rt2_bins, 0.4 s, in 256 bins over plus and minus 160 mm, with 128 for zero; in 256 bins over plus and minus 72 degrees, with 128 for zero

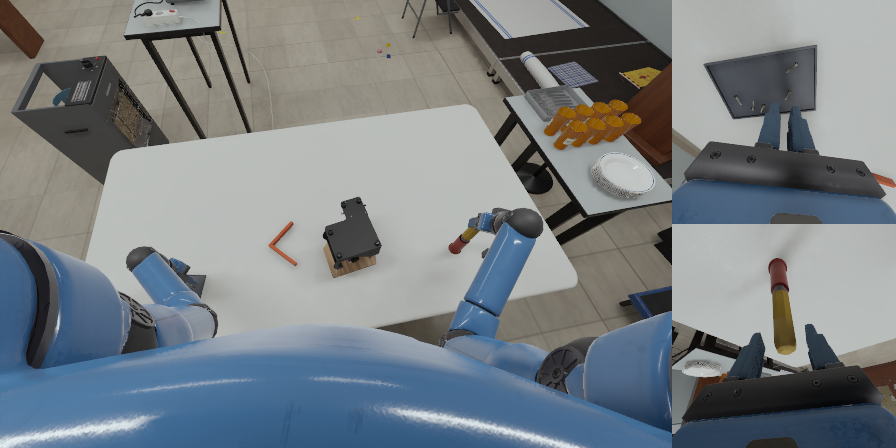R 517 -408 230, 45 -9 -89, 20 98 0, 58. L 296 528 49, -3 -11 -99, 96 -27 0, 15. Base. Camera 94 6 977, 46 4 -89, 9 -100 0

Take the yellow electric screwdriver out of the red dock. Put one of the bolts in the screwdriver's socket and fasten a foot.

0 143 124 102 128 128 128 126 130 127 110 133 127 123 230 128 128 128
